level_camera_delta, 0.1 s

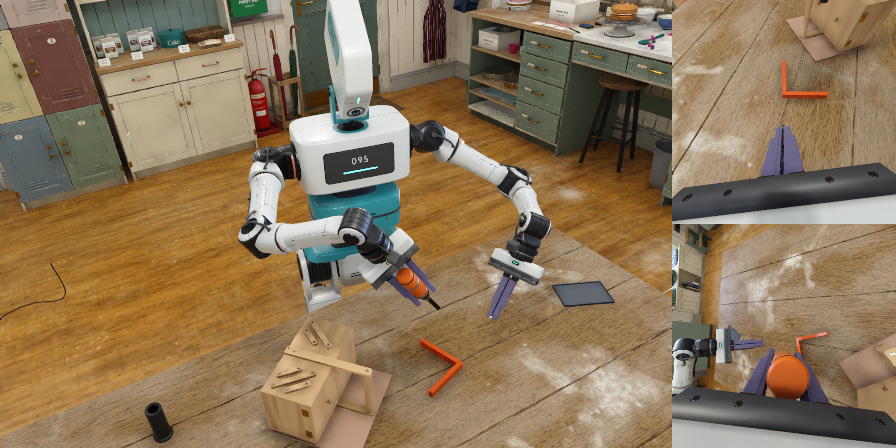R 135 799 913, 55 83 11, -77 55 -33, 36. L 343 994 1035, -43 83 -36, -76 -13 63, 2. Base. Camera 1854, -4 55 84, 100 8 0

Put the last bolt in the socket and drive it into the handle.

R523537503505500493464 L455493481489511502499 B500500500
